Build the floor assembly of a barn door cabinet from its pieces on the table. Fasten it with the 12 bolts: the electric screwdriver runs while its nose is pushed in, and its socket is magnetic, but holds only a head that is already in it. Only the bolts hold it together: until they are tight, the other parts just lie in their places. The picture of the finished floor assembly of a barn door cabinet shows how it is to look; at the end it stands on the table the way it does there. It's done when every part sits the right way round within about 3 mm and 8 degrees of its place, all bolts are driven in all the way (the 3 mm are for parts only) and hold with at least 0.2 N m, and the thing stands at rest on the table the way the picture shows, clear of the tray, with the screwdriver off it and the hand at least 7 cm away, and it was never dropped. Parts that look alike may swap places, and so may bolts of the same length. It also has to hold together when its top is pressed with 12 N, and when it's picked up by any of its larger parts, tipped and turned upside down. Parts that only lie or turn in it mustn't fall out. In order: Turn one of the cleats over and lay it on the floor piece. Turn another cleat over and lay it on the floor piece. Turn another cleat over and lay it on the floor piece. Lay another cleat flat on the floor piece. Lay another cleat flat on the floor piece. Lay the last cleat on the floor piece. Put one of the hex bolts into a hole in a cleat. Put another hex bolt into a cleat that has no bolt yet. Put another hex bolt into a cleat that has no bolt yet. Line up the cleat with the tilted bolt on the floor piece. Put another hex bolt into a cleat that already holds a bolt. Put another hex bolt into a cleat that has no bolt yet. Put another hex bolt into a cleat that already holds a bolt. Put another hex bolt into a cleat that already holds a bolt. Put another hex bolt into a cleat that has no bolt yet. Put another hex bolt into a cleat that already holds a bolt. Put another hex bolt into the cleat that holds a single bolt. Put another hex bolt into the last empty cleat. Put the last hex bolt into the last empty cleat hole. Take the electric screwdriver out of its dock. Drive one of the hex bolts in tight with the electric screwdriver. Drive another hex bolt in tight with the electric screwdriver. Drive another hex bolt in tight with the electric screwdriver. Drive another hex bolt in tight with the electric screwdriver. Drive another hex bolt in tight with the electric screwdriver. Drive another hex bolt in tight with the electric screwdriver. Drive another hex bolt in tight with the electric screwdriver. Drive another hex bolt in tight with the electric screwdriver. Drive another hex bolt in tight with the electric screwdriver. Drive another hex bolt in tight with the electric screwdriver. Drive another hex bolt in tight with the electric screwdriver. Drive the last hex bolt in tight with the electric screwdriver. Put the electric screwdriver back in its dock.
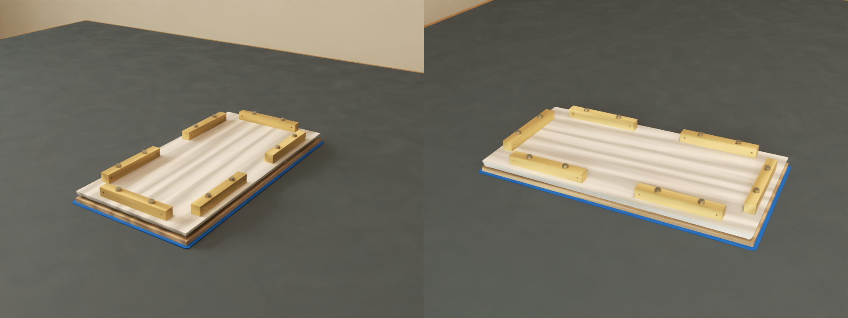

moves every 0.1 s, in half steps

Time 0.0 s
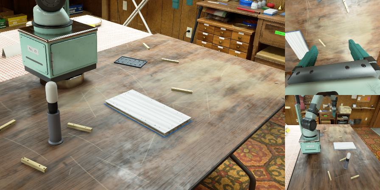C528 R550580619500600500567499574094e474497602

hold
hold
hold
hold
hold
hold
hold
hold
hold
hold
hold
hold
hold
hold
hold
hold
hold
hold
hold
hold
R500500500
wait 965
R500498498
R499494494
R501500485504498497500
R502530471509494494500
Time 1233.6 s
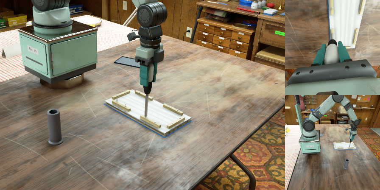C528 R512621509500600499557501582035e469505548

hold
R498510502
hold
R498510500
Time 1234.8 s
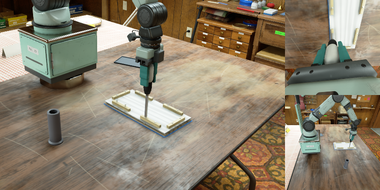C528 R512622509500600499557501582035e470505548

hold
hold
hold
hold
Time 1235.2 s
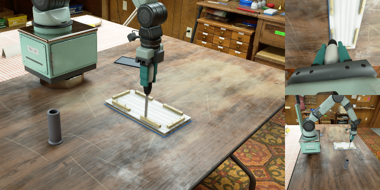C528 R512622509500600499557501582035e470505548

hold
hold
hold
hold
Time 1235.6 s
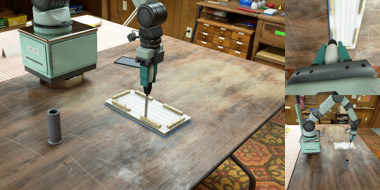C528 R512622509500600499557501582035e470505548

R496510501
hold
R496510503
hold
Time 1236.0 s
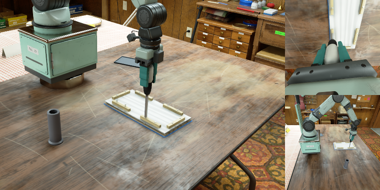C528 R512622509500600499557501582035e470505547

hold
R498510502
hold
hold
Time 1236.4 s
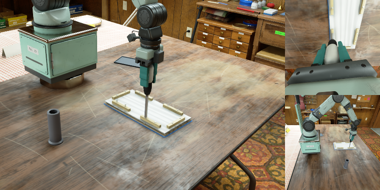C528 R512622509500600499557501582035e470505547

R496510501
hold
hold
hold
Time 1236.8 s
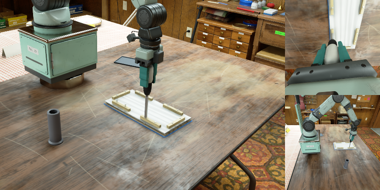C528 R512622509500600499557501582035e470505547

hold
hold
hold
hold
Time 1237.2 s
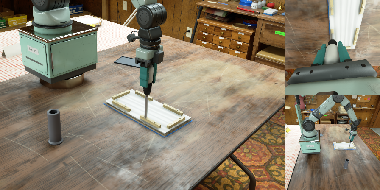C528 R512622509500600499557501582035e470505547

hold
hold
R496510503
hold
